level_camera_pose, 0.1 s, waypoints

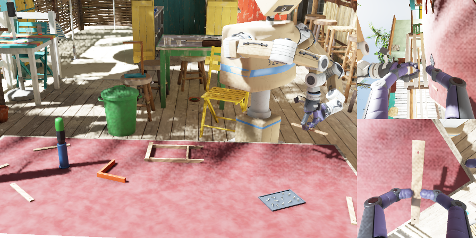R 591 685 1583, 1 100 -1, 73 1 68, 12, tips 0 -15 129, 0 14 129. L 633 673 1697, -73 0 -68, 0 100 0, 36, tips 0 27 146, 0 -26 147. Base. Camera 828, 0 37 93, 100 0 0
R648671646501600499573501568012t500500500i500500500 L658668674427500432500600500036t500500500i500500500 B500500500

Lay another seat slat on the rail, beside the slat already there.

R647669650500600499574501568000t500511493i500483490 L655667672427500432500600500036t500500501
